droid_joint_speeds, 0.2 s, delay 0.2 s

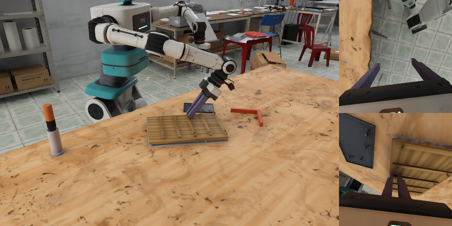R joints 87 15 -113 45 -74 106 0, 483 -258 41, -51 -26 -82, 46 -89 -1, 15. L joints 103 67 -115 121 -93 77 -50, 376 299 62, 0 1 -100, -97 23 0, 116. Torso joints 305. Base. Camera 751 -1279 580, -30 84 -45, 94 34 0

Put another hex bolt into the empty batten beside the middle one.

[0.15, 0.03, 0.04, 0.17, 0.00, 0.05, -0.01, 0.88, 0.00, 0.00, 0.00, 0.00, 0.00, 0.00, 0.00, 0.10, 0.000, 0.000, 0.000, 0.00]
